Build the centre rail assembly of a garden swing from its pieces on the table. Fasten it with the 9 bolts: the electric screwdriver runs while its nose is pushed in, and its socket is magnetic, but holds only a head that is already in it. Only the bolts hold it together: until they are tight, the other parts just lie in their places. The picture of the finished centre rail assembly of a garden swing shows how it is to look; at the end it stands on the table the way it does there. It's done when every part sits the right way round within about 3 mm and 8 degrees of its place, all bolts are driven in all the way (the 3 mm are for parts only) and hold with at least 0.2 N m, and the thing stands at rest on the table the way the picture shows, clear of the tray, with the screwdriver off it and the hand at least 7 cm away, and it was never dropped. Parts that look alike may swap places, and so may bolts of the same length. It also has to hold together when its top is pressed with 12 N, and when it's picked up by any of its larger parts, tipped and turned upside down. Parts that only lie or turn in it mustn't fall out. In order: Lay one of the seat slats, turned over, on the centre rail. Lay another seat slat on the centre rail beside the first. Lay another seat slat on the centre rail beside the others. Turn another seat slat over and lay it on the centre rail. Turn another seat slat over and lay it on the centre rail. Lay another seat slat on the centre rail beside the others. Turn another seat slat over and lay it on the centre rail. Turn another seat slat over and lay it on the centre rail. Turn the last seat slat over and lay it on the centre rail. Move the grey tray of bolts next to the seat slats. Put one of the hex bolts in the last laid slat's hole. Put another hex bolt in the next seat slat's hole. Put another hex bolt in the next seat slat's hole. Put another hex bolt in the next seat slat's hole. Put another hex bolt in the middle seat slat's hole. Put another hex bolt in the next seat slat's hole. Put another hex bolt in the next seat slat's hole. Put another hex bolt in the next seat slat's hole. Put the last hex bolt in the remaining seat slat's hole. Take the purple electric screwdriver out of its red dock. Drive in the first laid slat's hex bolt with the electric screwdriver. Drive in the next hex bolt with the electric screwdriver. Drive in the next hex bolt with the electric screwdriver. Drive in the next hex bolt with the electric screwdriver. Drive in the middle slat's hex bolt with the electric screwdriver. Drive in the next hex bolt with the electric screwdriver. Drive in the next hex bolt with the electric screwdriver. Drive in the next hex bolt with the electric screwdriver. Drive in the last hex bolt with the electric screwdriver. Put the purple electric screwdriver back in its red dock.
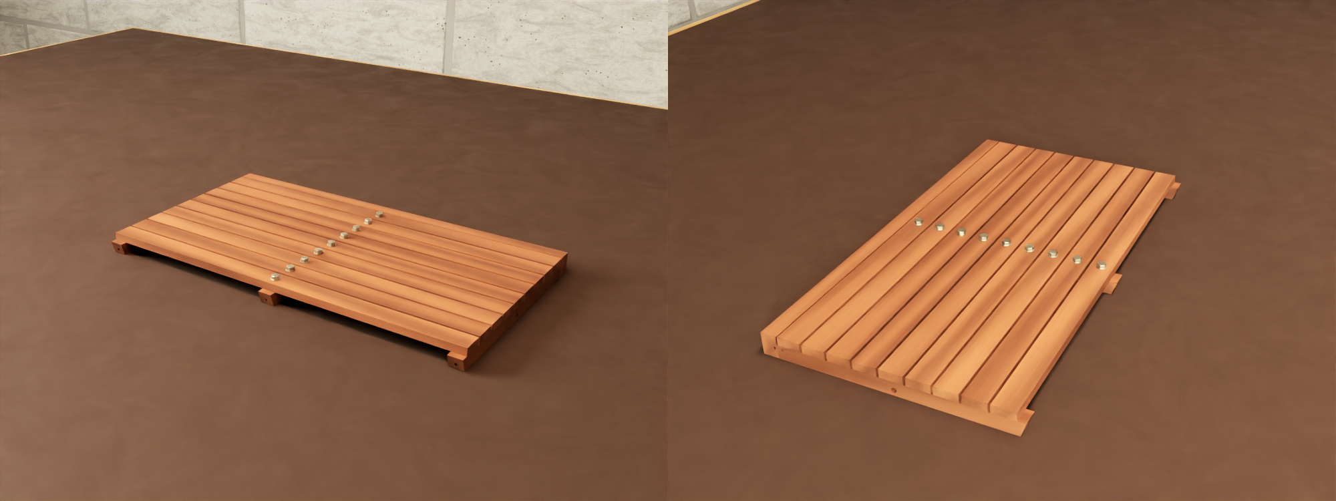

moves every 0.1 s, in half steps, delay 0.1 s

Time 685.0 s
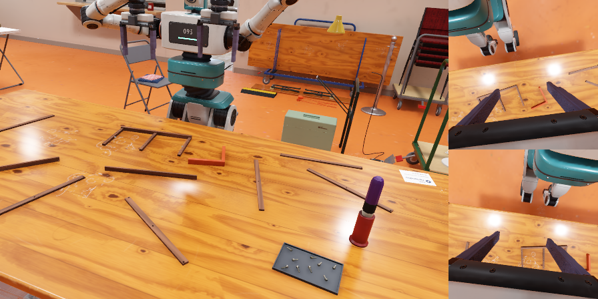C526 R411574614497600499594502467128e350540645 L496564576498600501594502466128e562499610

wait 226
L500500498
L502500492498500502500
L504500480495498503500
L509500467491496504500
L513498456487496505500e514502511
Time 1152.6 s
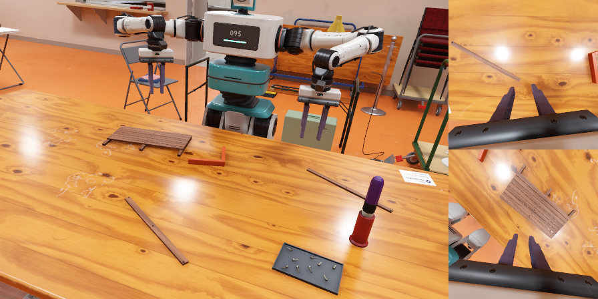C526 R434602578501600502407502464030e389546636 L581614509501600500401502515042e634534562

L539514459498464498500
L540514457498464500500
L540514455498464500500
L540514457498464500500
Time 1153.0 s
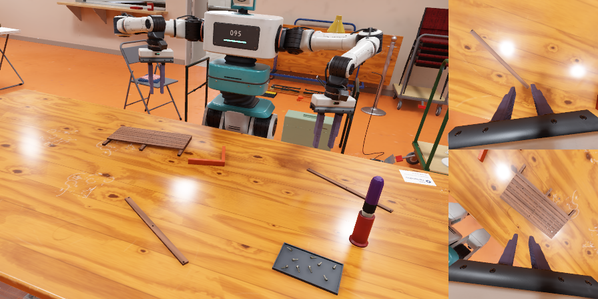C526 R434603578501600502407502464030e389546636 L590617499502600500401502486042e633535561

L539514459498464500503
L541516461500464500500
L541514460500466500500
L539512459498466498496
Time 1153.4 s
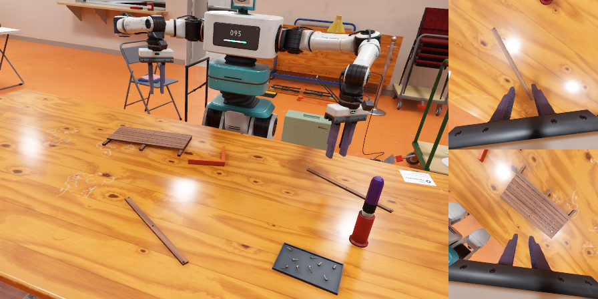C526 R434602578501600502407502464030e389546636 L600620490502600501409502459045e631537558

L534512462498466498495
L533512468498470500500
L528510475498478500505
L520506484500484500500
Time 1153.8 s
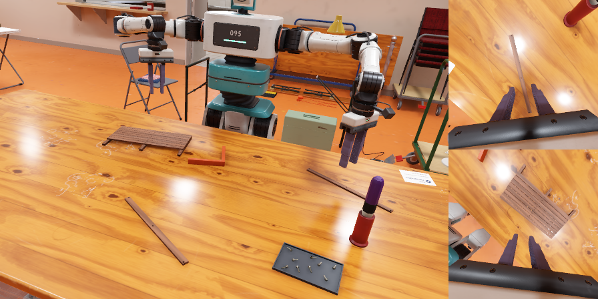C526 R434603578501600502407502464030e389546636 L608623482502600501421502439045e627538554

L510504490500492500500
hold
hold
hold
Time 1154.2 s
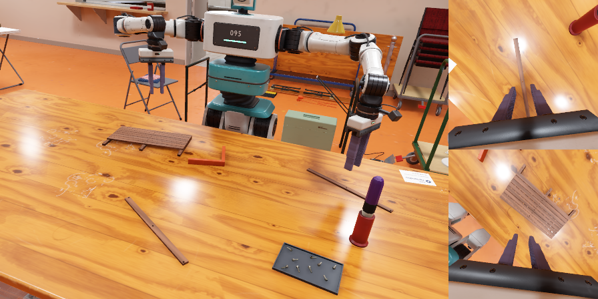C526 R434602578501600502407502464030e389546636 L609624480502600501424502435040e625539553

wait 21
L500506500500498500494
L502528502
L502554502500500500487
L502568500e488520489
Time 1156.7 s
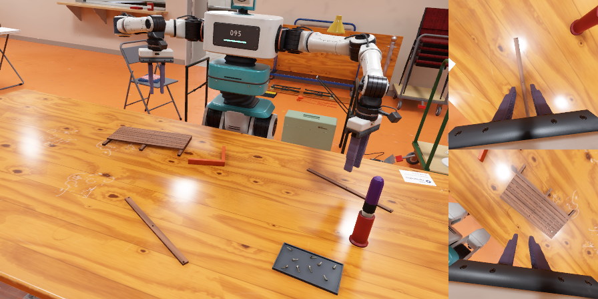C526 R434602578501600502407502464030e389546636 L610626480502600501425502434034e625540553

L502570500
L500556502
L500540502
L498524500
